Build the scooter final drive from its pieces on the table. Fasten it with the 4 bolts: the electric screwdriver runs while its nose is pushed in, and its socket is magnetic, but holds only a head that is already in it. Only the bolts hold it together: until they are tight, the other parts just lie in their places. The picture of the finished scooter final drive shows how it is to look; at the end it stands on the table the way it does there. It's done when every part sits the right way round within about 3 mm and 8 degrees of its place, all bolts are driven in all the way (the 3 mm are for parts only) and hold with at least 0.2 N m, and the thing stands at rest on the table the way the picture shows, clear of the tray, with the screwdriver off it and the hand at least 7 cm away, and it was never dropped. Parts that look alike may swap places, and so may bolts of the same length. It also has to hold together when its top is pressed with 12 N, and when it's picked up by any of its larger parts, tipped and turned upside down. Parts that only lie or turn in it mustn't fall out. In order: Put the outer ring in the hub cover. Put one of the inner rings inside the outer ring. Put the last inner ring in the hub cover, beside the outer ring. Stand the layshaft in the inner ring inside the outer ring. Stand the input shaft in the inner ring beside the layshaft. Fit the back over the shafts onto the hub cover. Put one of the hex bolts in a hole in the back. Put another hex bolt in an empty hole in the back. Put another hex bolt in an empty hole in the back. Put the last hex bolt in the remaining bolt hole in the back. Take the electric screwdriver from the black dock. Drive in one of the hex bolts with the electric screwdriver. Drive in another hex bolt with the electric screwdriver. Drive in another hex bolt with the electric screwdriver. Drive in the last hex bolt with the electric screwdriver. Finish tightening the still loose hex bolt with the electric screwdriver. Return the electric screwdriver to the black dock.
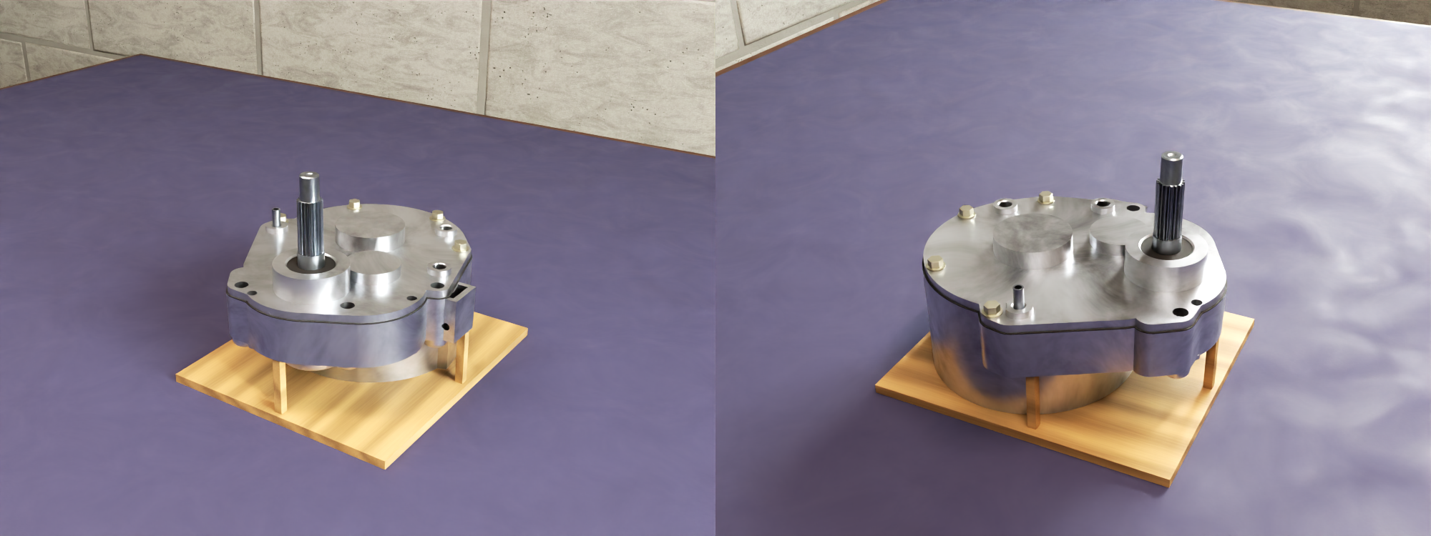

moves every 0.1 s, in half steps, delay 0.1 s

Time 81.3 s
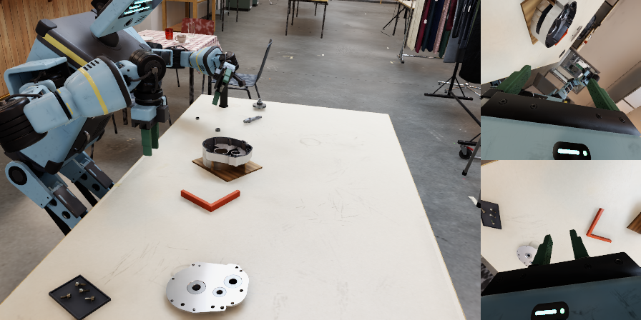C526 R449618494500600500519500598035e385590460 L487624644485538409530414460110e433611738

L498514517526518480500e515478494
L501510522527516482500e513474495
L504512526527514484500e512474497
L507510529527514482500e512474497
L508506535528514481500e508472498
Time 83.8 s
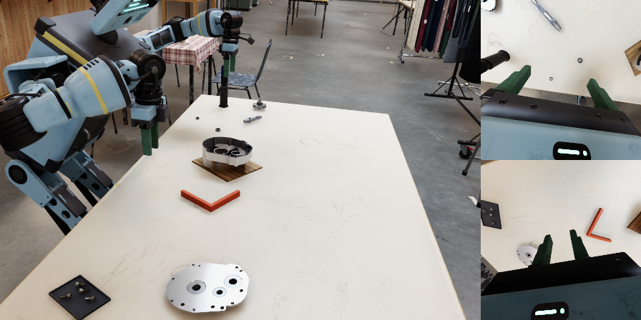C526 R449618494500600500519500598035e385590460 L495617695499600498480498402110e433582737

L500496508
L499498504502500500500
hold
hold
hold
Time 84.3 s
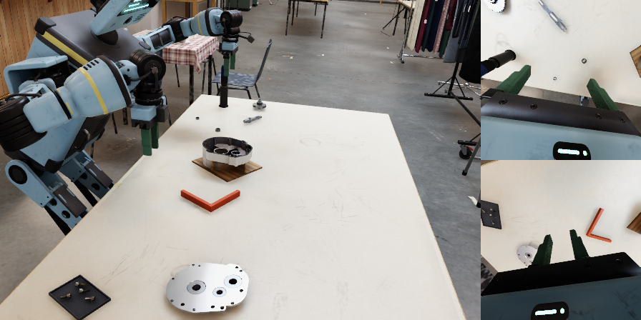C526 R449618494500600500519500598035e385590460 L495616697500600500480500402110e433582737

hold
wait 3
L500500500500500500460
L492510502500500500460
L480526503500500500460
L463544509500500500460
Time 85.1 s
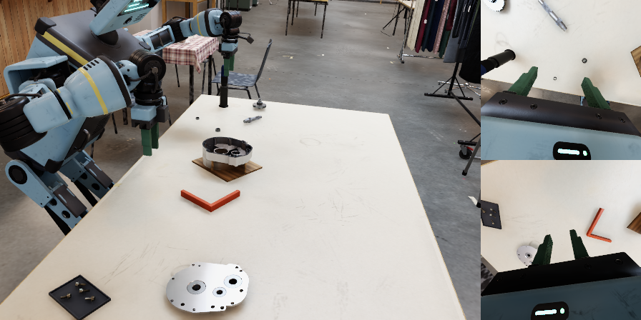C526 R449618494500600500519500598035e385590460 L492620697500600501480501402065e431584739

L447562512500500500460
L435572513500500500474
L429574514
L429576512
L431578512
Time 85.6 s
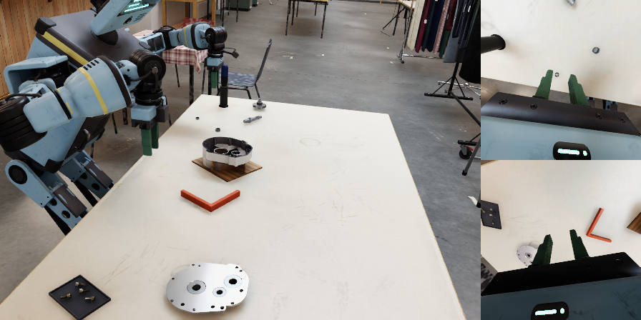C526 R449618494500600500519500598035e385590460 L476638701500600501480501402031e415596746

L435578513
L439578512
L451576509
L467570508
L482560504
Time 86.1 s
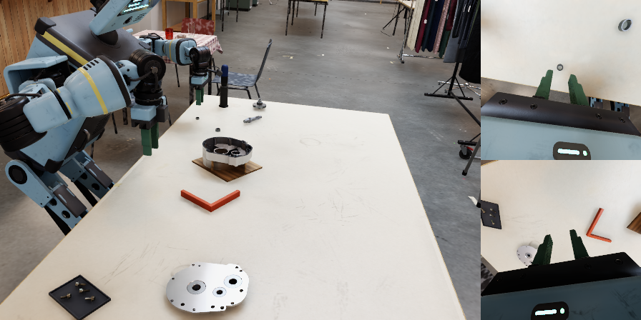C526 R449618494500600500519500598035e385590460 L462659703500600501480501402031e399603749

L494548501
L498530500
hold
hold
hold
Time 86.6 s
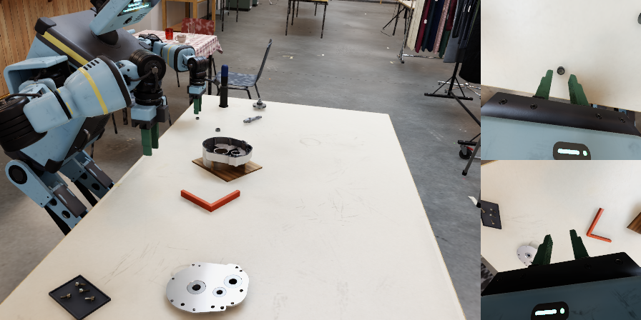C526 R449618494500600500519500598035e385590460 L461666704500600501480501402031e399603749

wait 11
L500504500
L500516500
L498524500
L498526500e502506500
L500522498
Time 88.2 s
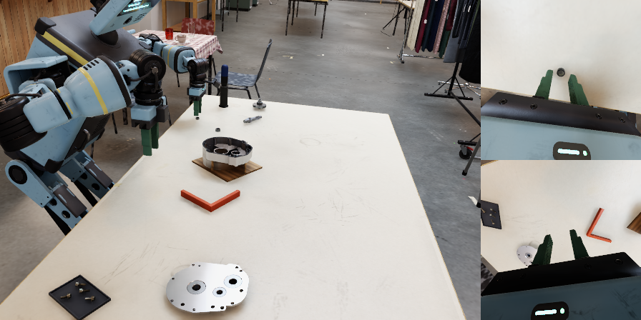C526 R449618494500600500519500598035e385590460 L461669704500600501480501402031e399603749

L500516500
L502508500
L500504500
hold
hold
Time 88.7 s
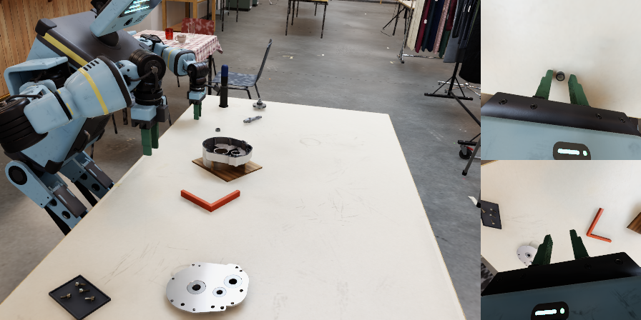C526 R449618494500600500519500598035e385590460 L461672703500600501480501402031e400603749

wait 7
L500500500498500500469
hold
hold
hold
hold
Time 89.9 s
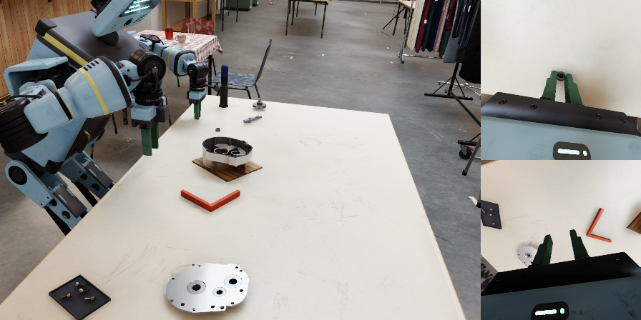C526 R449618494500600500519500598035e385590460 L461672703500600500480500402016e400603749

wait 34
R504502501500502498500
R511504502501504496500
R517506504502504491500
R524508507503506487500
R530510507503510485500
R539510509504512483500
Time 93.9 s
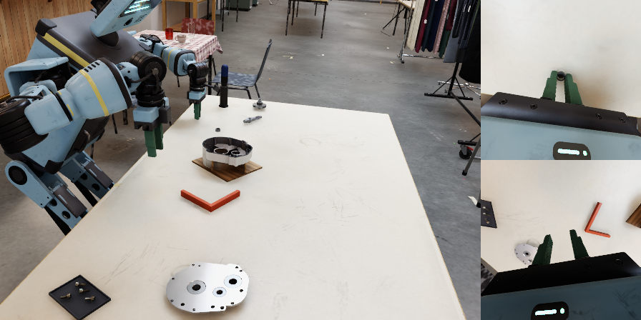C526 R454620495509600502525496597035e385591460 L461672703500600500480500402016e400603749

R546512512505512478500
R552512513509514475500
R557510514510514471500
R561506515511516469500
R563502516513516466500
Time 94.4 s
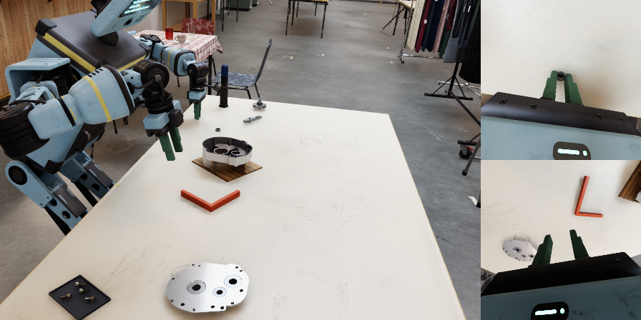C526 R469623499533594507535481592035e386594460 L461672703500600500480500402016e400603749

R566500520515514466500e498504500
R569496521516512463500 Le502500500
R567490525518510461500e498508499
R564486528520508461500
R563472531523506458500
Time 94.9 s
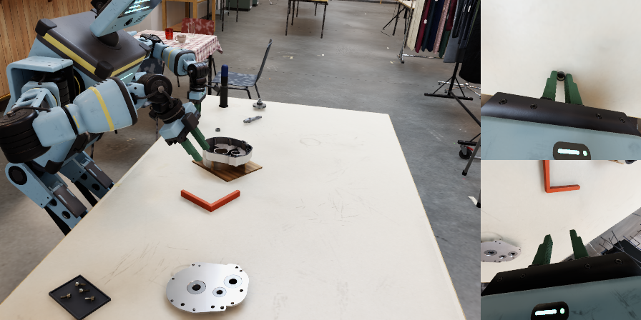C526 R487621505563576515534456583035e387596460 L461672703500600500480500402016e400603749

R555476534525504459500
R548470538525500459500e498510499
R541466544527496459500
R534460548527492459500
R524456552525488459500e502510501
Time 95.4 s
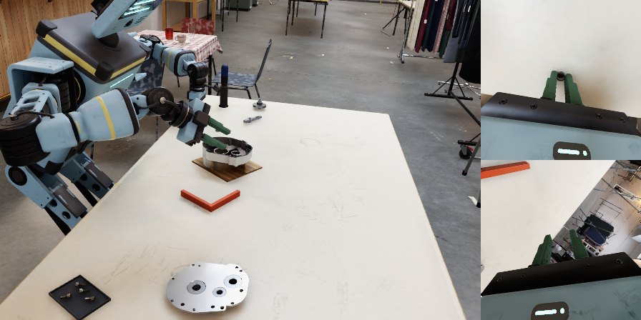C526 R500612516585542531511428568035e387600460 L461672703500600500480500402016e399604749

R517458558524482462500
R509458564522478462500e511512504
R498464570518474463500
R487472577513468466500e518512506
R477482577508466472500 Le500506500
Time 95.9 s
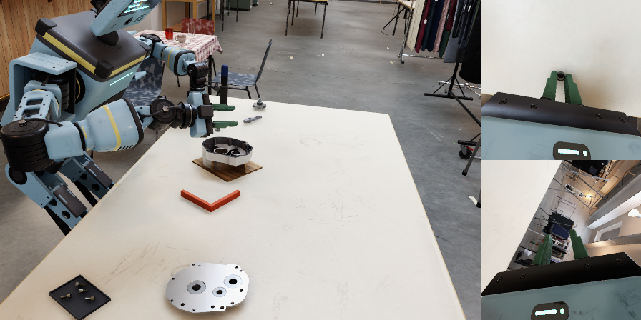C526 R501602534584505555471420552035e391603462 L461672703500600500480500402016e400602749

R469488577505462476500
R460500575504462481500e518510506
R453502570500462484500e516512507 Le502500500
R448520567498460490500
R448526559496462493500e516512507
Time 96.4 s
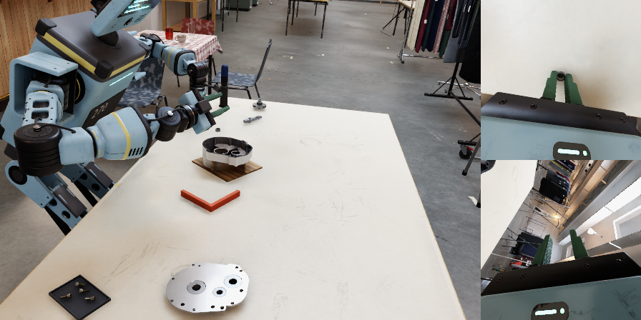C526 R491602552562492578444425536035e396606463 L461673703500600500480500402016e400603749

R449522553496464493500
R449530545493466497500e512512507
R451530538492470500500 Le502504500
R456530531492474500500
R461528525494476499500
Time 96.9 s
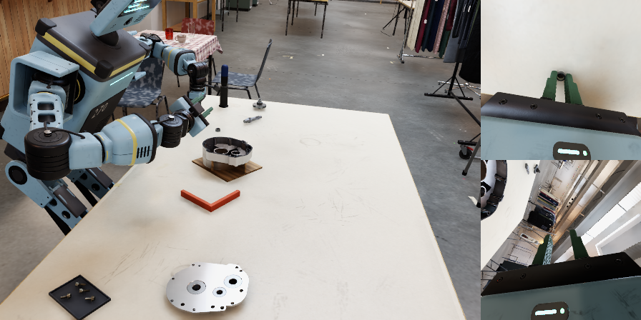C526 R477610565534495594433429520035e399609464 L461673703500600500480500402016e400603749

R468522520494480499500e505506505
R476520514494486501500 Le502500500
R483516508496490501500
R487512507496494501500
R495500503498496500500
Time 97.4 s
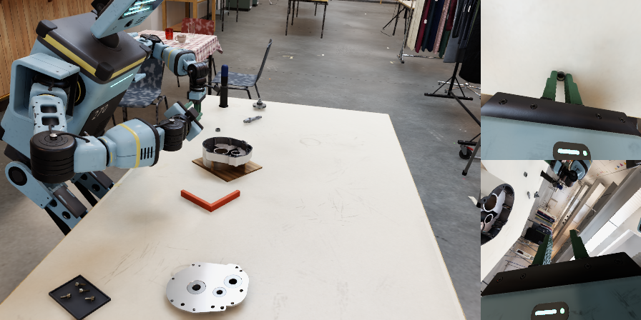C526 R470615569520499598431429514035e400610465 L461672703500600500480500402016e400603749

hold
hold
hold
R500500500
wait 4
L500492500
L500472498
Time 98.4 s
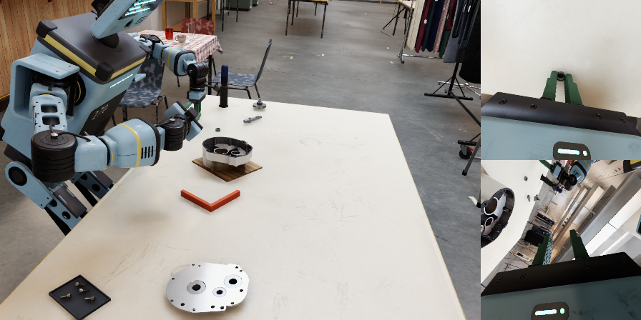C526 R469615569519500598431429513035e400610465 L461672703500600500480500402016e400603749

L502454489496500501500
L503444467488500503500
L503442440479500505500
L506450412469500507500
L510458393461500509500
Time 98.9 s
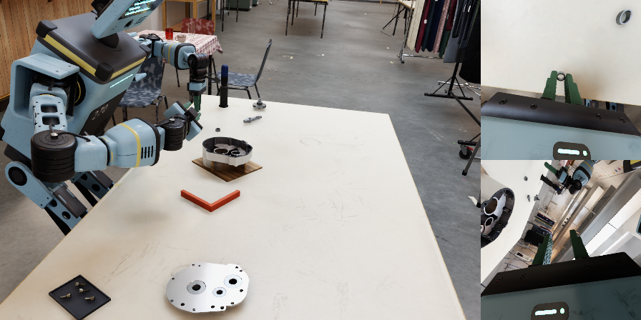C526 R469615569519500598431429513035e400610465 L462658691497599485481484403016e404602748

L511460389459500509500
L513458388457500510500
L513458388457500508500
L513458388457498508500
L513456388457498508500
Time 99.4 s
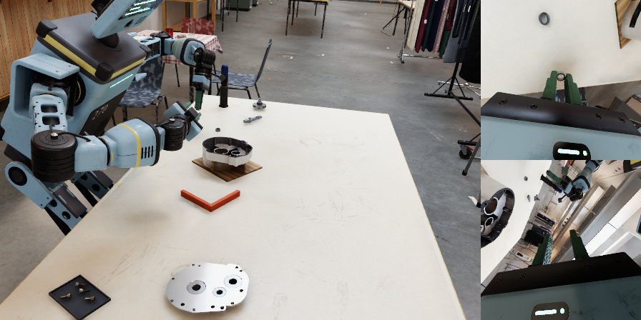C526 R469615569519500598431429513035e400610465 L464648664490587452483451414016e418599745

L511456387457500508500e555486479
L509458387457500508500
L509460389457498508500e556488475
Re500506498 L512458391457498508500
L517456394457500508500e563498463
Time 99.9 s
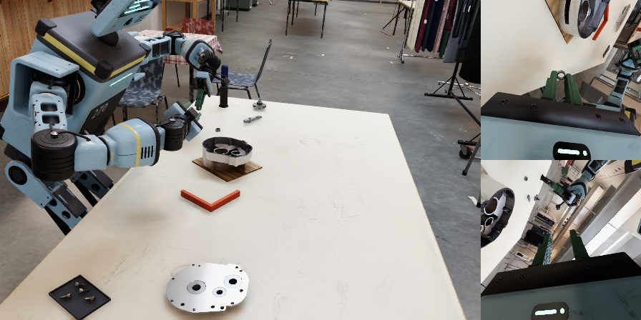C526 R469615569519500598431429513035e400609465 L467636633484561423488421440016e434596738

Re500504498 L515456394457500508500
L517454394457498508500e567512454
Re500506498 L512458393457498510500
R501494506500500498495 L515450394457498508500e563542442
R508500525 L512458401459498507500
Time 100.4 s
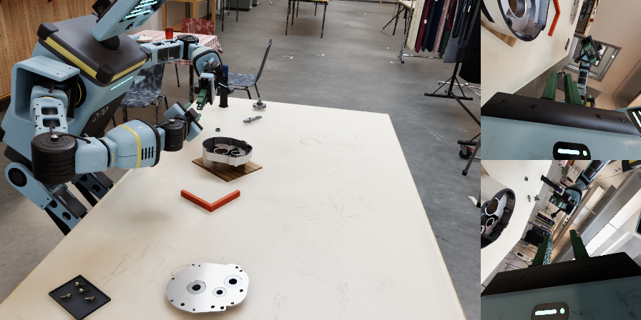C526 R469614570519500598430430513030e401610465 L471621601480522405496402479016e452601725

R511506540500502500500 L511468415464498506500
R510500543 L510472438474498504500
R504498536 L506484462482498504500
L502494483
hold
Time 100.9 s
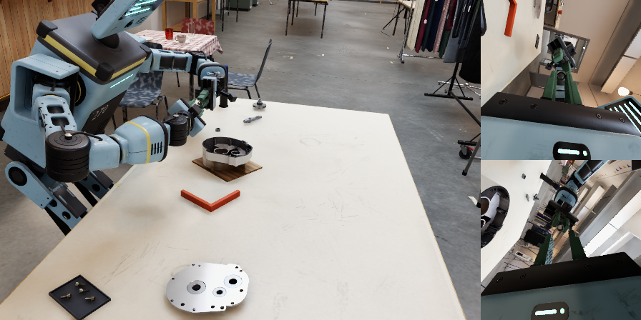C526 R471615579520500598430430514030e408611469 L473616587480500402501400500016e460614714

R500500500
hold
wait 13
R500500502
R505502511
R507504523
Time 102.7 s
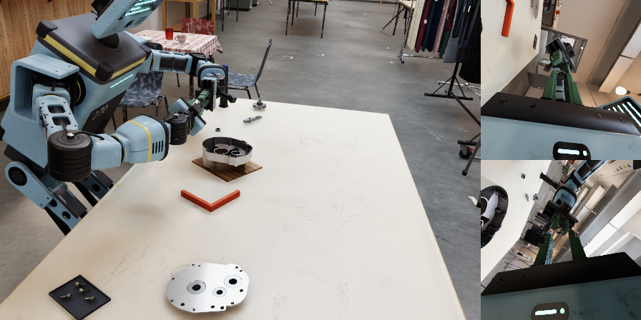C526 R471615579520500598430430514030e409611469 L473616587480500402500400500016e460614714

R506504525
R505502521
R504502516
R503500514
R500500508
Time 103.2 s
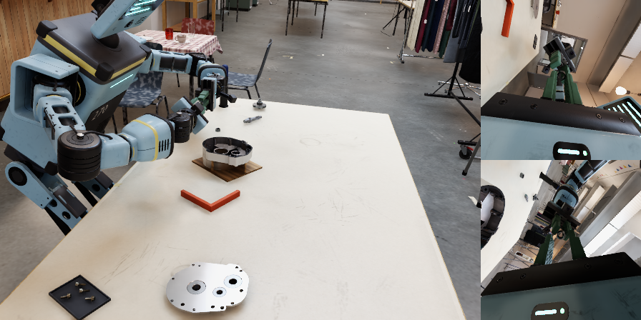C526 R473616585520500598430430514030e413612472 L473616587480500402500400500016e460614714

R500500502
hold
hold
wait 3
R500500500500500500470
hold
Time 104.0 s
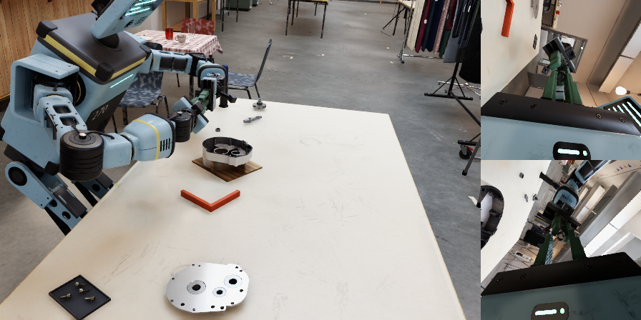C526 R473616586520500598430430514021e413612472 L473616587480500402500400500016e460614714

hold
hold
hold
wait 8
L500498500500500500515
L500498500500500500514
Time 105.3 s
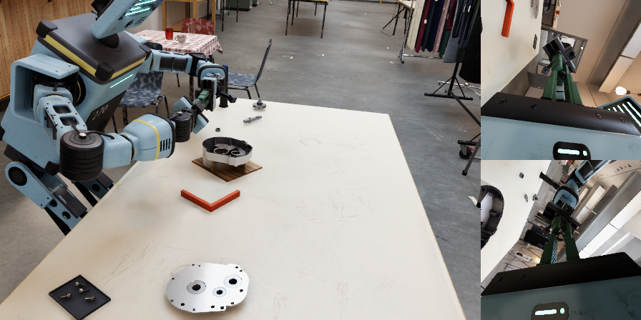C526 R473616586520500598430430514016e413612472 L473616587480500402500400500016e460614714

L500500500
hold
hold
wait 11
R500502490 L501500512
R498502472496500499500 L505500532
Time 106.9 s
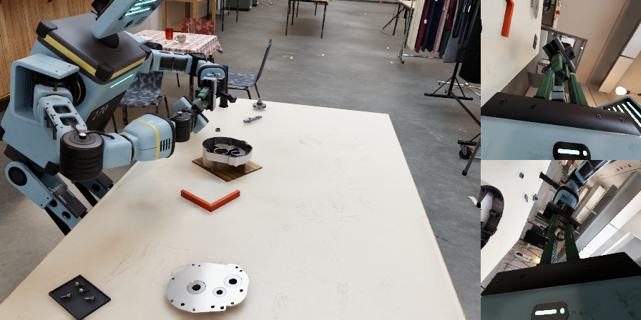C526 R473616584520500598430430514016e413612472 L473616589480500402500400500030e459614715

R503510467484498493500 L508500552504500499500
R515522476464496486500 L511502567511500502500
R530532489448494479500 L515504581526500504500
R538536506441492477500 L516504595545498506500e455428554
R539538516442490479500 L516504603557496505500
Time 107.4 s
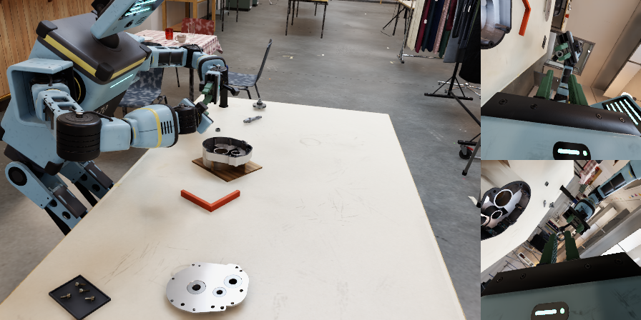C526 R478622580518530594420449532016e416594473 L476616607481518404503402481030e449603728

R539536518442488481500 L517508609565494506500
R540532515442484481500 L519508610567492507500
R538534514443480482500 L518510613569488507500
R538534514443478484500 L518510615569486505500
R538532514443476486500 L516506615568486503500e485464506
